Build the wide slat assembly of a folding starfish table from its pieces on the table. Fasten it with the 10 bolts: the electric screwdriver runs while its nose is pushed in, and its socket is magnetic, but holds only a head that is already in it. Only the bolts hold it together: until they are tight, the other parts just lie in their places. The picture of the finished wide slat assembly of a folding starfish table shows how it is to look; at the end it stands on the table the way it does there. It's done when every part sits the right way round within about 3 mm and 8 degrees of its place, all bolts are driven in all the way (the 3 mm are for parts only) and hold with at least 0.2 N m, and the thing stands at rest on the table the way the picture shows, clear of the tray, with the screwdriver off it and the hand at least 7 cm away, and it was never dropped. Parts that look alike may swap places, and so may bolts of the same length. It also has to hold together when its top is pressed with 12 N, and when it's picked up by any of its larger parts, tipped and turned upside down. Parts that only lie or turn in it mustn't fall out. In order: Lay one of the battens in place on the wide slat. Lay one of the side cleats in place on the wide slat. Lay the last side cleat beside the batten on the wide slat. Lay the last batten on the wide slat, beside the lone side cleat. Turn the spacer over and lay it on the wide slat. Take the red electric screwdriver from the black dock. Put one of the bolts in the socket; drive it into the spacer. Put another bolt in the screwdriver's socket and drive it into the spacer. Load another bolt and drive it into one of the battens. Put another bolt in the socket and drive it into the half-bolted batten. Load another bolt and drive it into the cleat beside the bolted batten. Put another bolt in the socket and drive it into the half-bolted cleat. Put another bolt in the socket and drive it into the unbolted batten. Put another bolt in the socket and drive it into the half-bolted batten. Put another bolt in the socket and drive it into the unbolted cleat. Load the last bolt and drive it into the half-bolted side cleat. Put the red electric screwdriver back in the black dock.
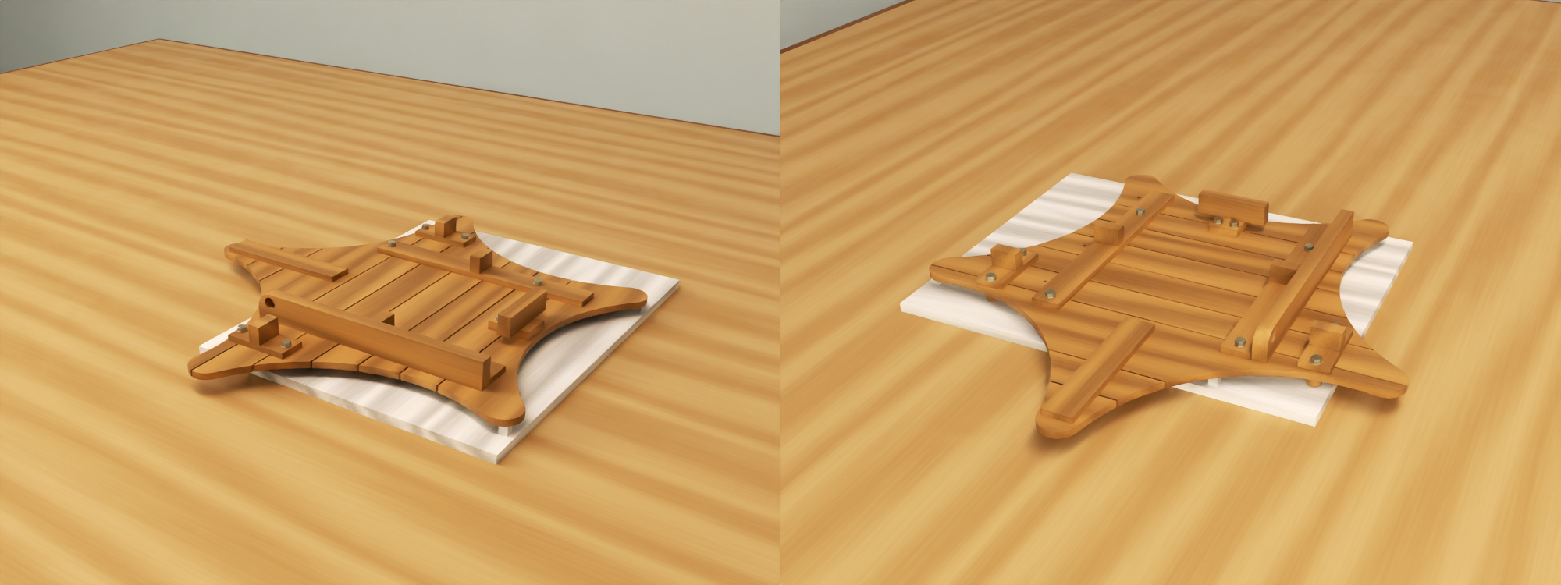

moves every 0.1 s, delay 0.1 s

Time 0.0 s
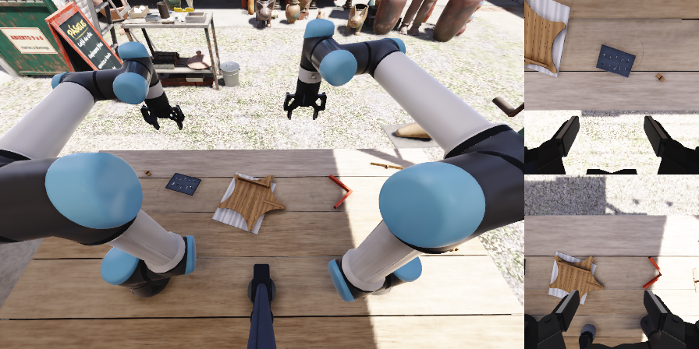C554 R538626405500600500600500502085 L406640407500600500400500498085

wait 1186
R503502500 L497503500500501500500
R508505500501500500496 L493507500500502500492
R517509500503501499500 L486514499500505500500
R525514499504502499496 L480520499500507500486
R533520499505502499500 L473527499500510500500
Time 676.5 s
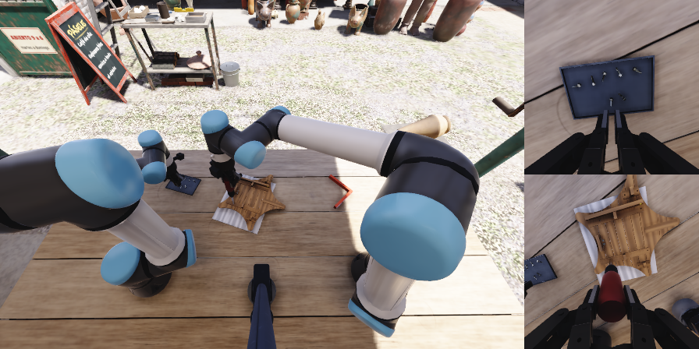C554 R468663357500600499583500444034 L399702380500600500592499460008

R500504499
hold
R500504500
hold
R500504500
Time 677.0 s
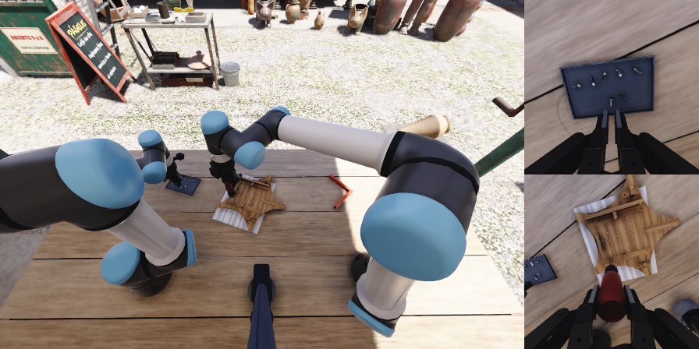C554 R468664357500600499583500444034 L399702380500600500592499460008

hold
R500505499
hold
hold
hold
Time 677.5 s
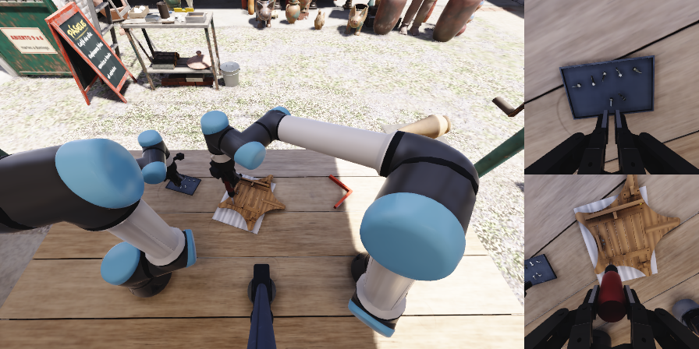C554 R468664357500600500583500444034 L399702380500600500592499460008

hold
hold
hold
hold
hold
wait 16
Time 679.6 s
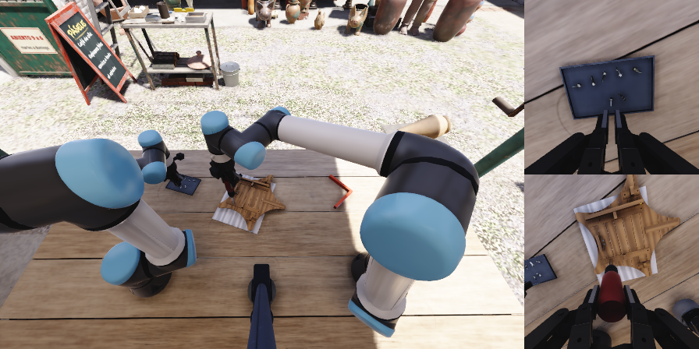C554 R468664357500600500583500444034 L399702380500600500592499460008

hold
hold
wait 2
L500503500
L500507500
L500513500500501501500
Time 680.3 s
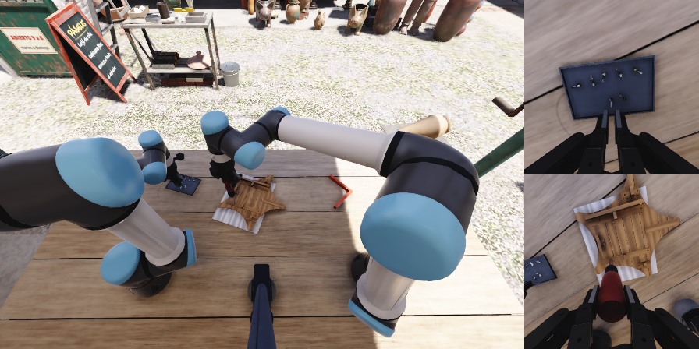C554 R468664357500600500583500444034 L399702380500600500592499460008

L500517500
L500516500
L500509500
L500505500
hold
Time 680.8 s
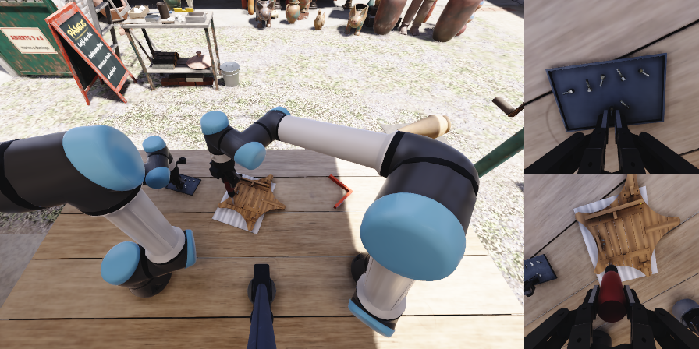C554 R468664357500600500583500444034 L399709380500600500591500459008

L500501500
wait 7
L500501500500500500495
hold
hold
hold
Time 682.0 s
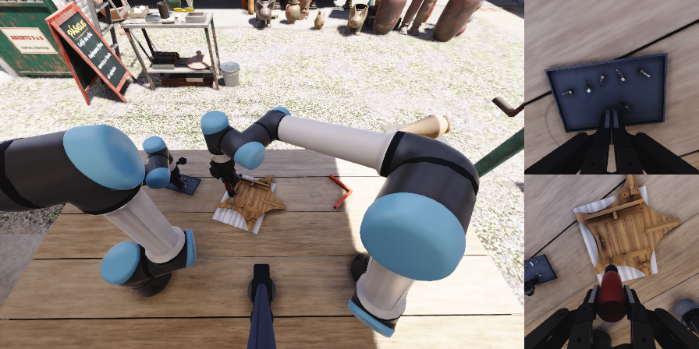C554 R468664357500600500583500444034 L399709380500600500591500459002

hold
hold
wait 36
L500499500
L500495500
L503491500499502499500
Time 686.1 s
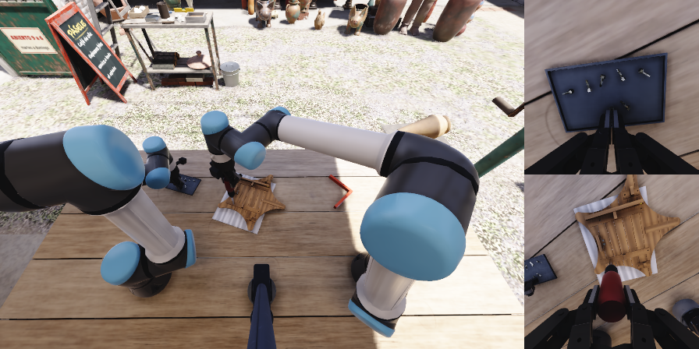C554 R468664357500600500583500444034 L399709380500600500591500459002

L506488500499505499500
L510486500498508498500
L515485499497511497500
L519486499496513496500
L522488499495516496500
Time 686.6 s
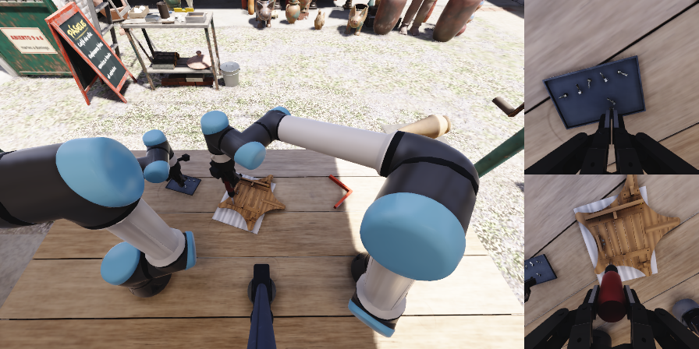C554 R468664357500600500583500444034 L405702380503600496585496447002

L522489499495517495500
L523490499496517494500
L523490499496517494500
L523490499496517494500
L524492499496517493500
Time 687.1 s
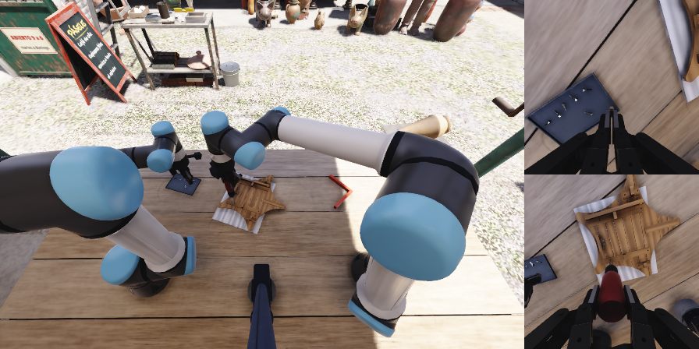C554 R468664357500600500583500444034 L417696380509599486563484424002

L524494499496516492500
L524495499497516492500
L525496499497516492500
L526498498497516492500
L526499499497516492500
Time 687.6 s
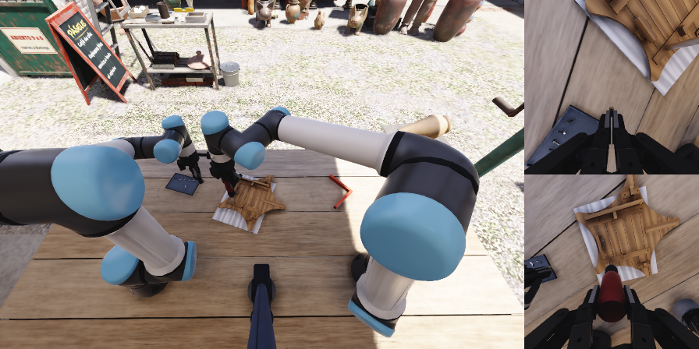C554 R468664357500600500583500444034 L431693379517596477533472410002

L525498499498516491500
L525498499498516490500
L525498499498516490500
L526499499499515490500
L525499499499515490500
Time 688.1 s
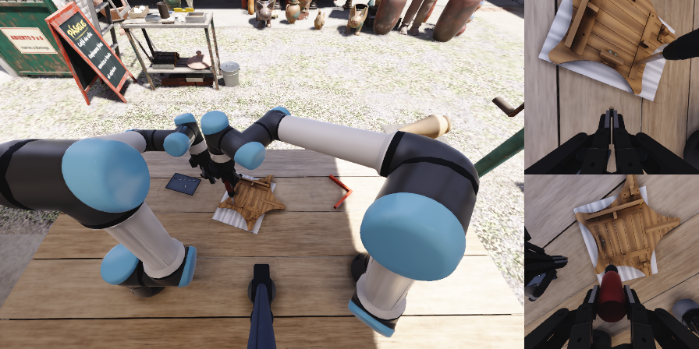C554 R468664357500600500583500444034 L445692378523591467499466406002

L524500499499515490500
L524502499499515490500
L524505499499514489500
L524506499500514488500
L524507499500514489500
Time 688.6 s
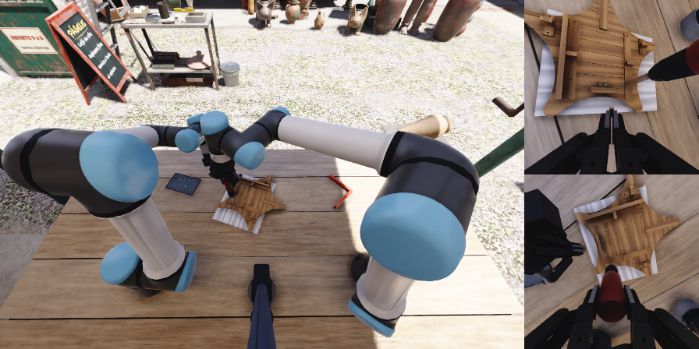C554 R468664357500600500583500444034 L460693378531585457463469412002

L524507499500514489500
L524508498500514488500
L523508498501513487500
L521508498501513487500
L518508497501513487500
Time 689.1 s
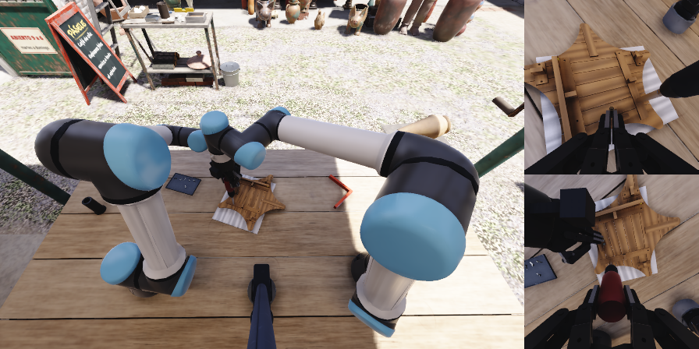C554 R468664357500600500583500444034 L472697377536579450438480424002

L514509495501512488500
L510509493501511489500
L507509493501509490500
L504509495501507492500
L502509496500505494500
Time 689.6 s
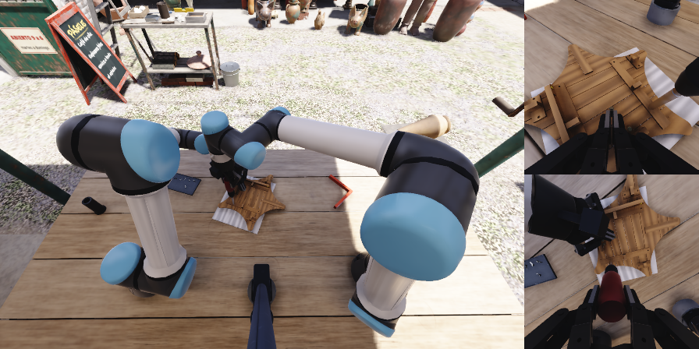C554 R468664357500600500583500444034 L478702374540572444421496439002

L501507498
L501505499500501499500
L500503500
L500502500
hold
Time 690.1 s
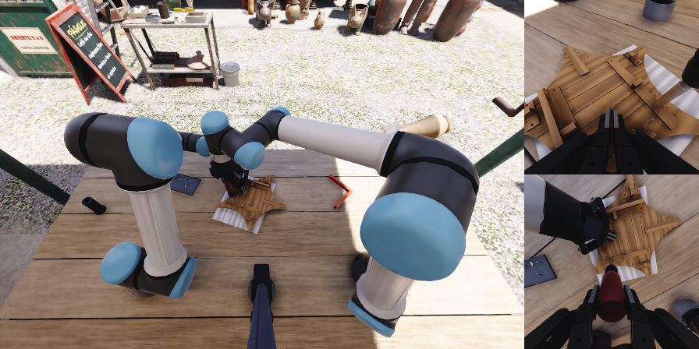C554 R468664357500600500583500444034 L478705373541571442419500442002

L500501500
hold
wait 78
R501503500
R501501500
R500498500
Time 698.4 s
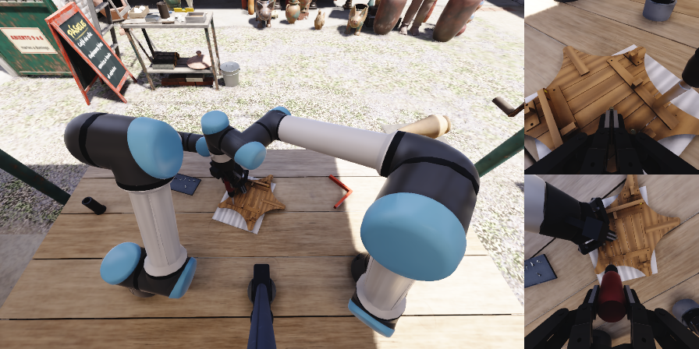C554 R468663357500600500583500444034 L478705373541571442419500442002

R500493500
R501484500 L500500500
R501471502 L500498500
R502462503 L500494500499499499500
R503456505 L500490501497499498500
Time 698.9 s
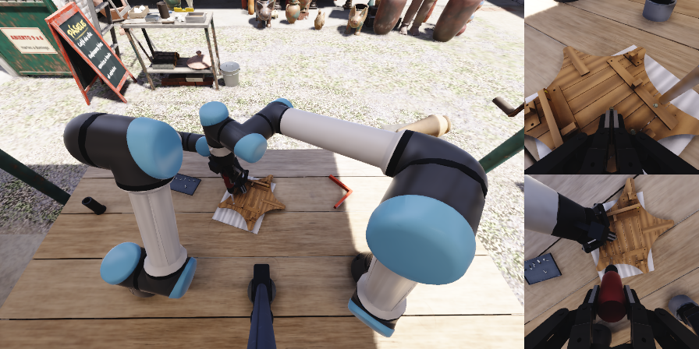C554 R469652358500600500583500444034 L478704373542570442419500441002

R505455508 L499488501495499496500
R509460514 L499488501492499493500
R513469521 L499489501489498491500
R517480528499500500500 L499490501487498490500
R518489529 L499489502486498490500
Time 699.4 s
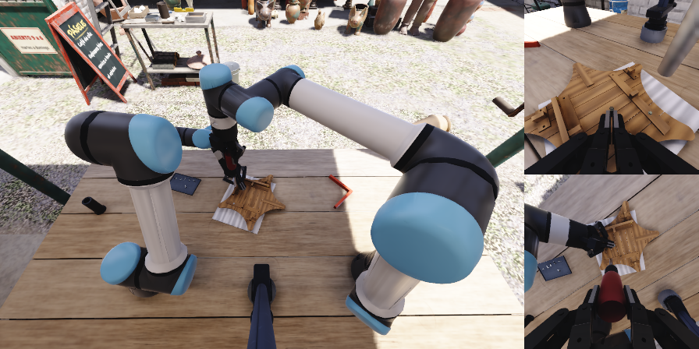C554 R473634365499600500583500444034 L478698374550557435421501439002

R515494523499500500500 L498490502486498490500
R508497513 L498490502486498489500
L499489502486498489500
R500499501 L499490502487498490500
R500499500 L499491502487499490500
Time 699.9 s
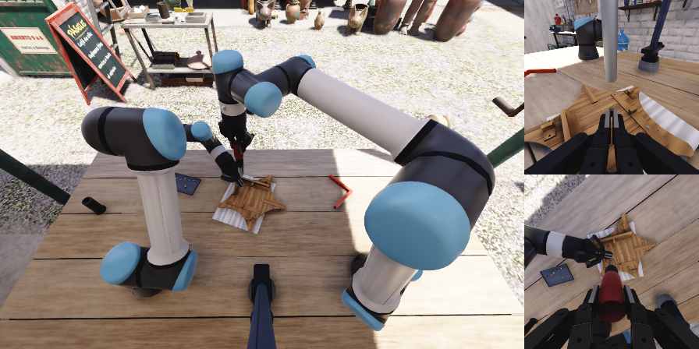C554 R478632374499600498583500444034 L477692375562527426424500435002

L498493501489499492500
L499495501493499494500
L500497501496500496500
hold
hold
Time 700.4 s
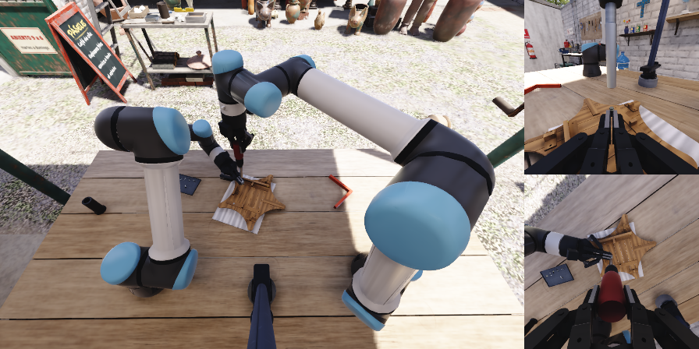C554 R479632374499600498583500444034 L477689375565512425424500435002

hold
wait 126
R500500500
R501504499
R502508498
R501511499
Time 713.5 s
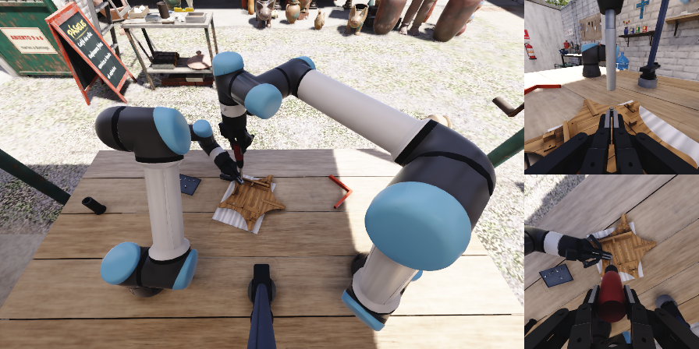C554 R479634373499600498583500444034 L477689375565512425424500435002

R500512500
R500511500
R500508500
R500506500
R500504500
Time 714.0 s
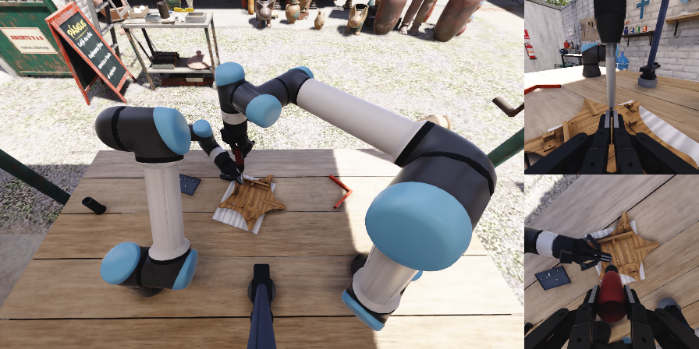C554 R479640373499600498583500444034 L477689375565512425424500435002

R500504500
R500505500
R500505500
R500505499
L500498500
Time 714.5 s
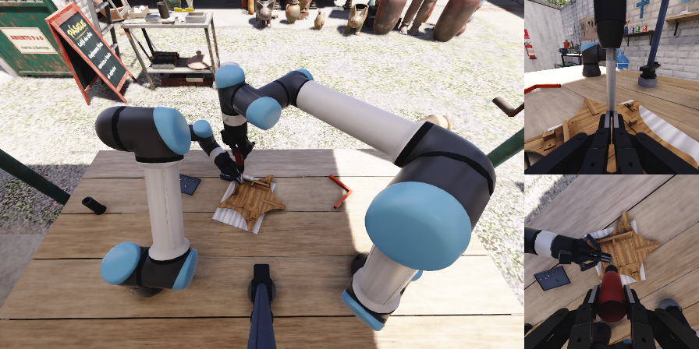C554 R479641373499600498583500444034 L477690375565512425424500435002

R500503500
hold
hold
R500503500
hold
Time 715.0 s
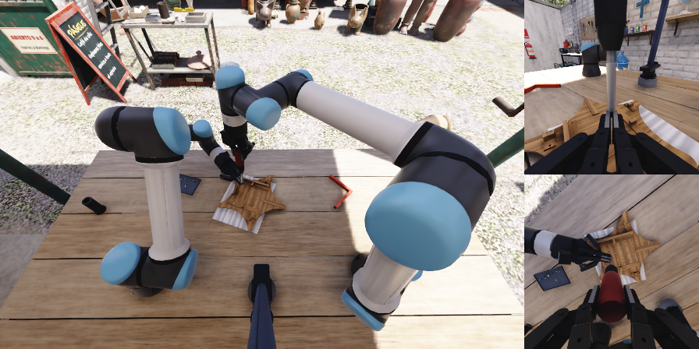C554 R479642373499600498583500444034 L477689375565512425424500435002

R500504501
hold
R499504501
R499503500
R500500500
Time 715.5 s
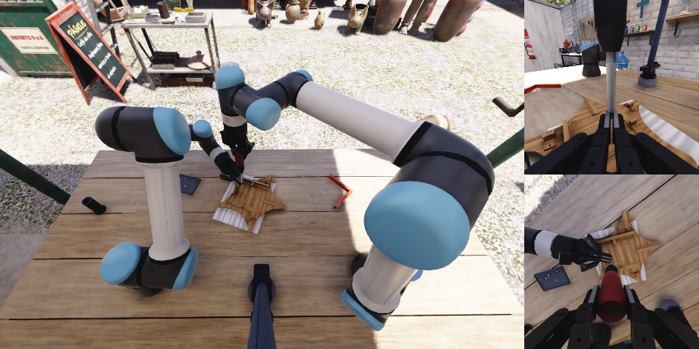C554 R478642374499600498583500444034 L477689375565512425424500435002

R500498500
hold
hold
hold
hold
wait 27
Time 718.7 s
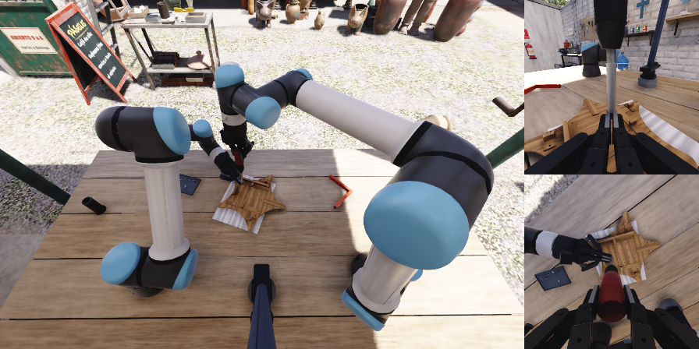C554 R478641374499600498583500444034 L477689375565512425424500435001

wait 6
L500500500500500500503
hold
hold
L498498503
L494496506
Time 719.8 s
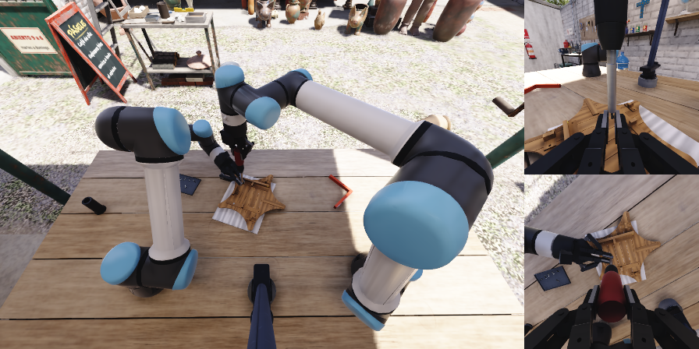C554 R478641374499600498583500444034 L477689375565512425424500435008

L489494510
R501501499 L484492514501500501500
R503501497 L478493516505500503500
R505498493 L473496514508500504500
R510497485 L471499509511501506500
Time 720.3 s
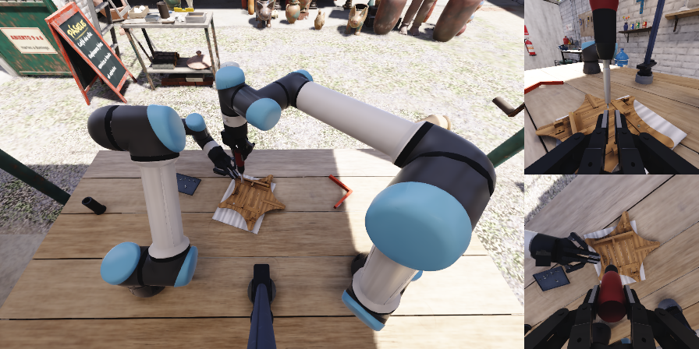C554 R480642372499600498583500444034 L466686382564520426424501435008

R516496478 L469503504513501508500
R521499472 L469504501515501509500
R523504468 L469505500516502510500
R522511467 L468505501517502510500
R520517471 L468506501517502510500
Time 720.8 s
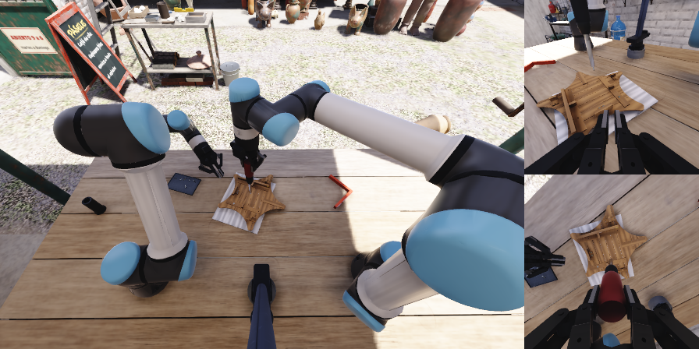C554 R490643359499600499583500444034 L451688383558546433423506437008

R517521477 L468506500517502511500
R513521483 L468505500517503511500
R508517489 L468505500516503511500
R504511494 L467505500516503511500
R502505497 L467505500516503511500
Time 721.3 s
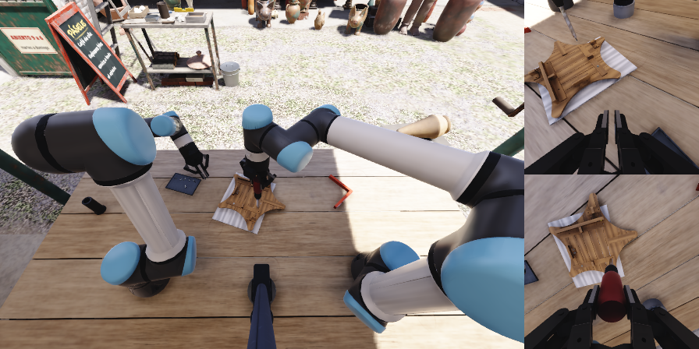C554 R497654349499600498583500444034 L433691384545573449419509442008

L468504501516503512500
L468504501516504512500
L467505501516504512500
L469506501515503512500
L472506500515504512500
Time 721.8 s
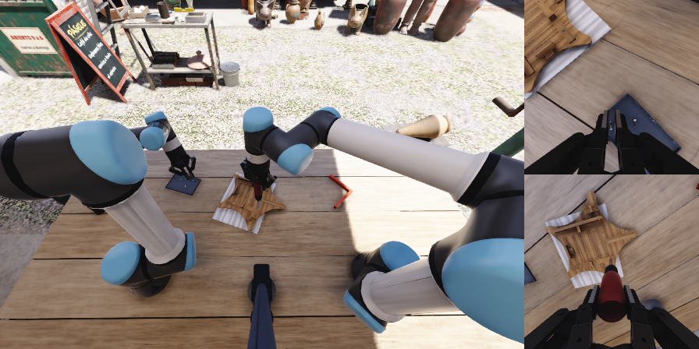C554 R497655348499600498583500444034 L415694384526592471414508449008

L477508500515504512500
L482511501515504512500
L489512501513503510500
L495512500510502509500
L499509500507502507500
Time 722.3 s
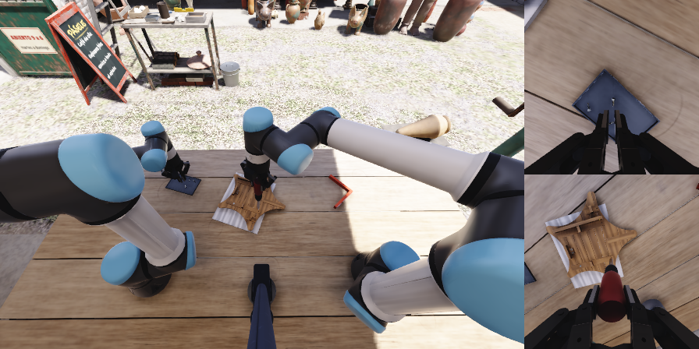C554 R497655348499600498583500444034 L405699384506600494410502456008

L500506500505502504500
L500503500503501502500
hold
hold
hold
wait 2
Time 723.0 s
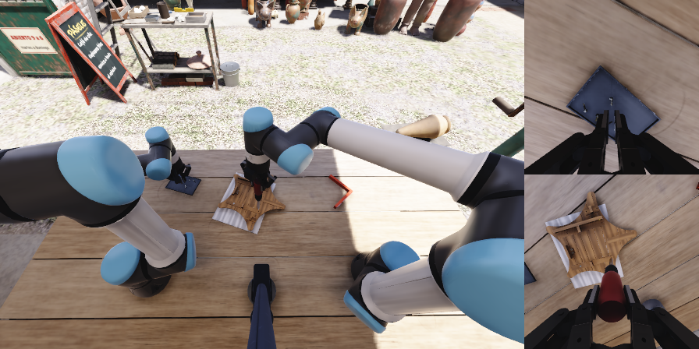C554 R497655348499600498583500444034 L404701385500600500409500458008

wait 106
R500502499
R500506498
R500509498
R500509499
R500509500
R500509500
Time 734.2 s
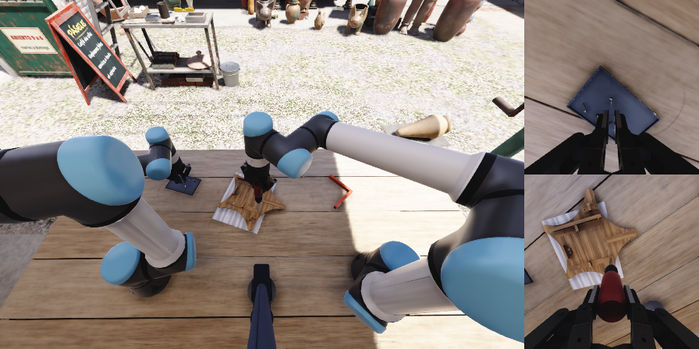C554 R497658348499600498583500444034 L404701385500600500409500458008

R500508500
R500505500
R500504500
R500504500
hold
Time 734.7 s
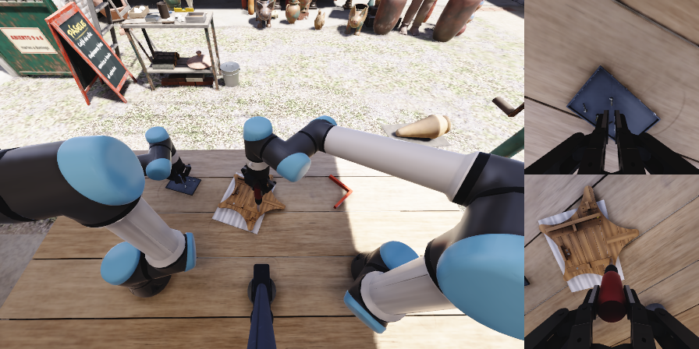C554 R497662348499600498583500444034 L404701385500600500409500458008

R500503500
hold
hold
R500503500
hold
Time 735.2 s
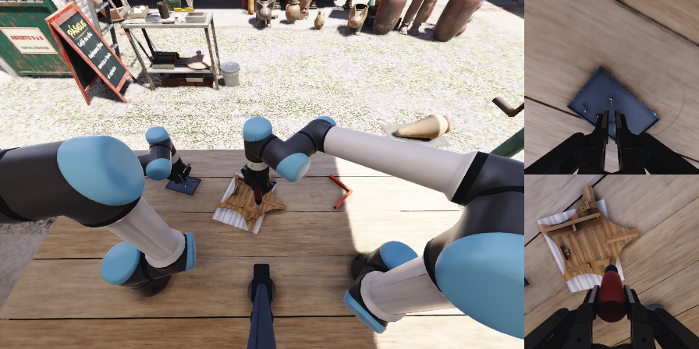C554 R497662348500600498583499444034 L404701385500600500409500458008

hold
hold
hold
R500503499
hold
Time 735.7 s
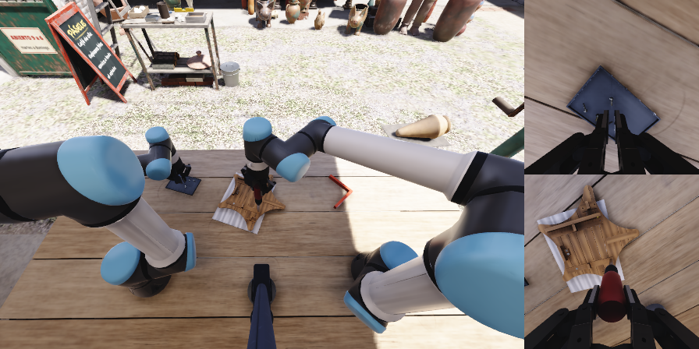C554 R497662348500600498583499444034 L404701385500600500409500458008

R500504500
hold
hold
hold
hold
